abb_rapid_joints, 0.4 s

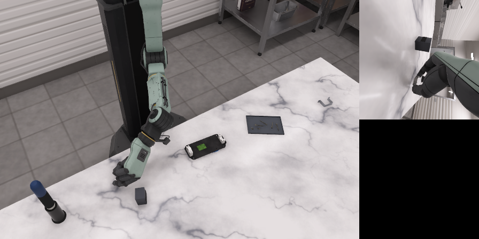R joints 25 -4 101 -51 -58 -3, 430 -359 26, -36 -70 -62, 88 -47 2, 16, tips 19 32 149, 20 81 150, 8 53 78, -14 51 69. Torso joints 634. Camera 1016 -461 996, -55 34 -76, 53 85 0
MoveAbsJ [25.4,-4.2,100.6,-50.6,-58.2,-2.8], vmax, fine, tool0;
g_MoveTo 16.1;
Set_thumb [18.7,31.9,149.0];
Set_index [20.2,81.2,150.2];
Set_middle [8.3,53.0,78.4];
Set_ring [-13.6,50.5,69.0];
Set_torso [634.2];

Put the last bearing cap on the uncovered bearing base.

g_MoveTo 1.6;
Set_thumb [20.5,39.9,147.0];
Set_index [21.2,74.1,148.0];
Set_middle [8.2,53.0,78.7];
Set_ring [-13.6,50.6,68.9];
Set_torso [679.8];
